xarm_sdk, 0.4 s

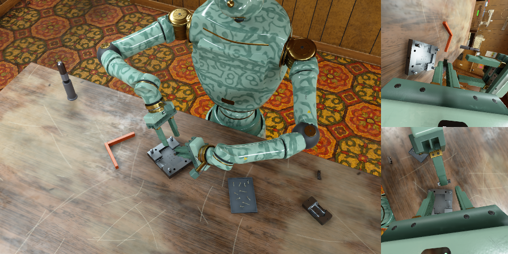R 521 -88 202, 22 47 -86, 97 -23 12, 51. L 537 -47 161, -13 -85 -51, -21 -48 85, 10. Base. Camera 1243 336 1279, -57 -27 -77, -41 91 -2
right.set_servo_cartesian([521.5, -88.4, 202.3, 172.1, -30.3, 80.6])
right.set_gripper_position(393)
left.set_servo_cartesian([536.9, -47.3, 160.9, 120.8, -6.9, -12.9])
left.set_gripper_position(76)
base.move(0.0, 0.0, 0.0)

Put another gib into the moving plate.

right.set_servo_cartesian([526.7, -79.9, 186.9, 172.1, -30.3, 81.1])
left.set_servo_cartesian([536.8, -47.3, 161.0, 120.8, -6.9, -12.9])
left.set_gripper_position(0)
